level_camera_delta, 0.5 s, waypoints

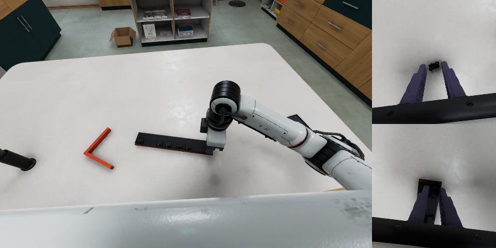R 88 489 223, 0 100 0, -14 0 -99, 22. L -757 484 62, -14 95 28, 90 0 44, 34. Base. Camera 526, 0 83 56, 100 0 0

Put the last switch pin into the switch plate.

R500504500500500500478 B500500500
